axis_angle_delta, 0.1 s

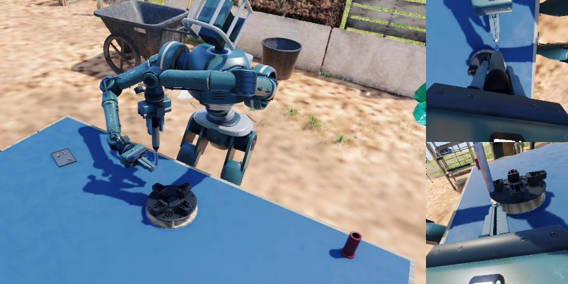R 415 -72 80, 9 98 -19, 100 -10 -1, 3. L 416 -44 279, 0 0 -100, -91 41 0, 35. Base. Camera 1268 615 980, -74 -36 -57, -48 87 7

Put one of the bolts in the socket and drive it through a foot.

right position: 0.0 0.0 0.0; gripper: 0.0
left position: 0.0 -0.1 0.1; rotation: 0.39 -0.81 0.44 0.2; gripper: 0.0
base: 0.0 0.0 0.0
